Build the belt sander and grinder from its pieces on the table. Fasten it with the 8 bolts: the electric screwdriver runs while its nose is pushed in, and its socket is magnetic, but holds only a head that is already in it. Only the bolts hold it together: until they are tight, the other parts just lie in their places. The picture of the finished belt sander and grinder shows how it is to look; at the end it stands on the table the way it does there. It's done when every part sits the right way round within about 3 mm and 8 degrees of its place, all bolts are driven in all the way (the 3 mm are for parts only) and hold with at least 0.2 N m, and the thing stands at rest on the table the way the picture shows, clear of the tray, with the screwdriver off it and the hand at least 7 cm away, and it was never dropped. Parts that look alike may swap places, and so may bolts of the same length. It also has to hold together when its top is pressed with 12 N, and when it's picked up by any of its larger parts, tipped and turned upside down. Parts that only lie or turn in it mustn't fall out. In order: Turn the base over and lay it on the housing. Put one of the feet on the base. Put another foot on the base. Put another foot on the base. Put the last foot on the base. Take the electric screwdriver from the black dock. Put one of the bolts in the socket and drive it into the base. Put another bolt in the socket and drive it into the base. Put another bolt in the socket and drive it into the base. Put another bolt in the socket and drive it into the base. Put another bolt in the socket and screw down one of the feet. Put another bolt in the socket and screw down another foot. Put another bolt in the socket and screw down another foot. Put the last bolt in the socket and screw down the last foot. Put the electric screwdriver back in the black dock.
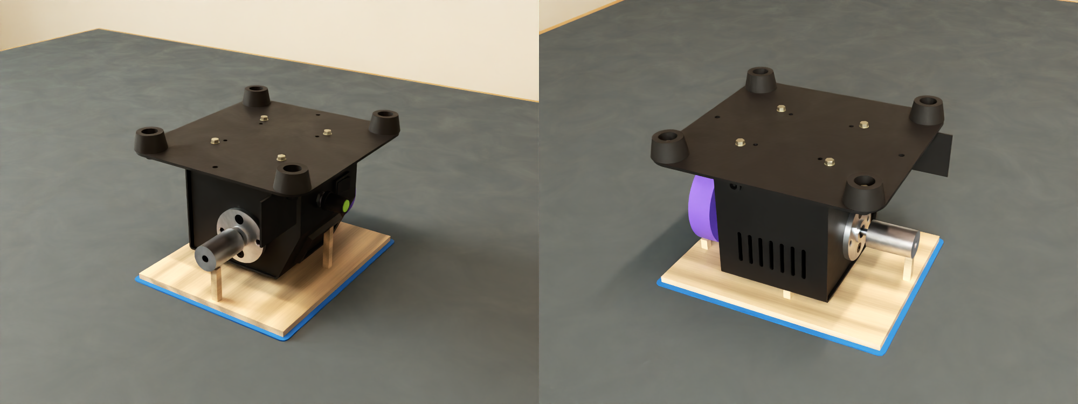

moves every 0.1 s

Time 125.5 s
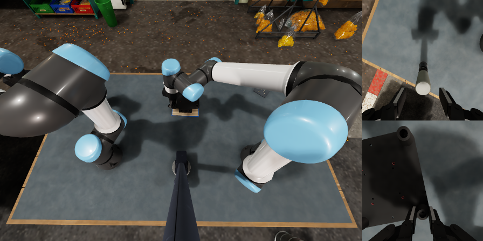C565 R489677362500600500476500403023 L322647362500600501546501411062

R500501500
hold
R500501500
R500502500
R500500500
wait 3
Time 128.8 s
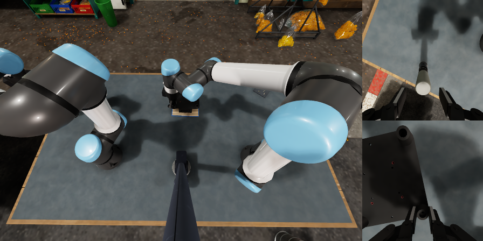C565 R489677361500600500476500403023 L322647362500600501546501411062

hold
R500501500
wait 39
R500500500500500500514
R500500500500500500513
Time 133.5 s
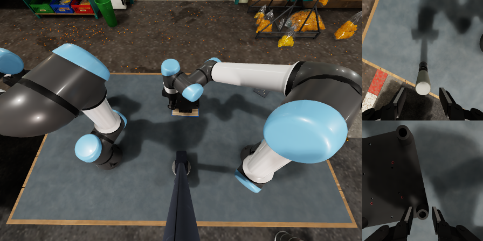C565 R489677361500600500476500403036 L322647362500600501546501411062

R501483502500501500497
R509477506500504500500
R519478510500509500494
R531485513500514500500
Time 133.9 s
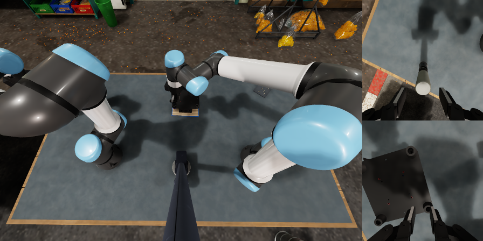C565 R492668364500600500470500405028 L322647362500600501546501411062

R541496515499517500494
R545500513499518500500
R546499512500519499494
R546499513500519499500
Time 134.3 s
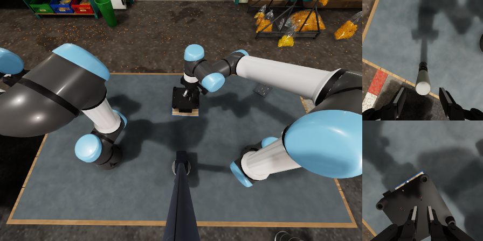C565 R511667370499600500445499416018 L322647362500600501546501411062

R546500514500519499494
R546500516500519499500
R545500517500518499497
R545500517500519499500
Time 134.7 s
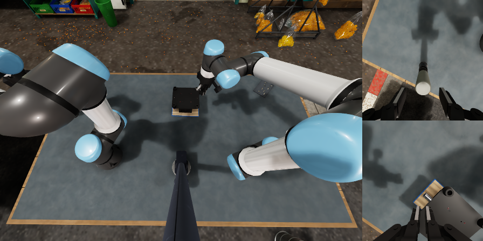C565 R533667377499600500422499437009 L322647362500600501546501411062

R545499516500519499500
R546500517500519499500
R546502517500519499500
R545501516500518499500
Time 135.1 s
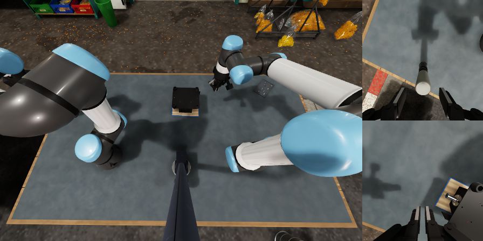C565 R553667384499600499407499462009 L322647362500600501546501411062

R546500516500519499500
R545500515500519499500
R546500515500519498500
R545500514500519498500
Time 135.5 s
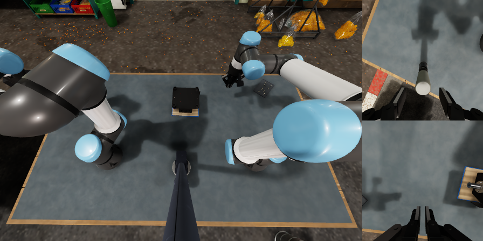C565 R573667391500600499401499490009 L322647362500600501546501411062

R545501514500519499500
R546501515500519499500
R547500517500519499500
R546500517500519499500
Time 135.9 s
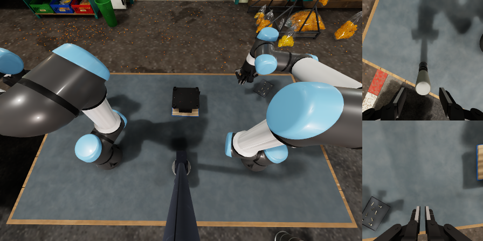C565 R590667396499600499401499515009 L322647362500600501546501411062

R543502516500518499500
R545504516501519499500
R546505515501519499500
R546510515500518499500
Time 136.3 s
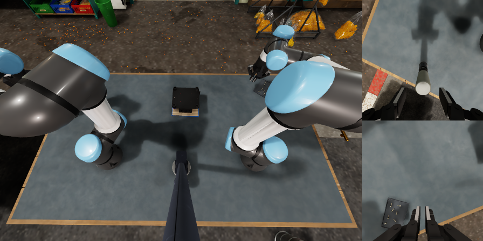C565 R612669404499600500411500545009 L322647362500600501546501411062

R545514515500518499500
R544519514500519499500
R544520515500519499500
R546522516500519500500
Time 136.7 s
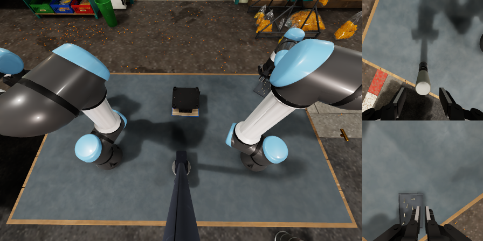C565 R632677410499600499427500568009 L322647362500600501546501411062

R546522516501519500500
R545520514501519499500
R544519513500518499500
R542516515500517499500
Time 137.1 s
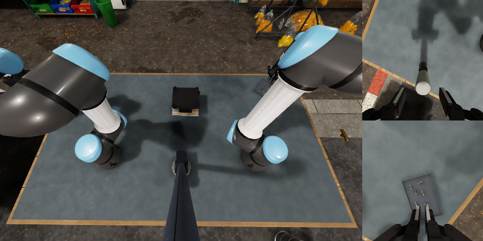C565 R649684416499600499446500584009 L322647362500600501546501411062

R538514515500516499500
R529511511501512499500
R519509507501508499500
R508504504
